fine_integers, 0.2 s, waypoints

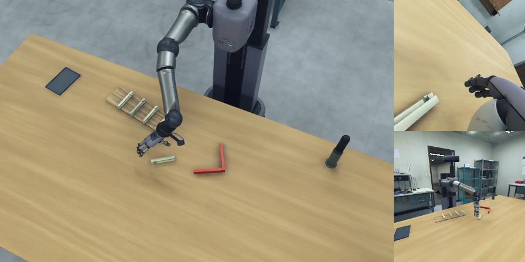R 666 -78 58, -3 -3 -100, 73 -68 0, 81, tips 12 -23 96, 18 102 97, 3 102 98, -11 103 94. Base. Camera 1344 456 1552, -48 -24 -85, -43 90 -1
66586,-7834,5770,28611,12521,-707,8060,1247,-2326,9577,1757,10172,9658,328,10218,9778,-1078,10258,9443,0,0,0

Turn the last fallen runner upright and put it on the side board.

66576,-7864,5803,28623,12524,-685,8060,1243,-2260,9608,1753,10176,9654,332,10236,9773,-1068,10257,9487,852,4203,41
